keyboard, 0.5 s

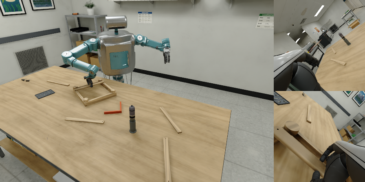R -459 725 1399, -3 100 -2, -58 0 82, 16, tips 17 25 107, 17 68 108, 6 45 62. L 252 499 1411, 1 91 -42, -1 42 91, 96, tips 15 12 123, 21 -106 124, 4 -106 125. Base. Camera 761, -1 49 87, 100 2 0

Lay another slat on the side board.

R> a1 r21 w2 z11 thumb -1 -6 0 index -1 7 0 middle 0 -1 10
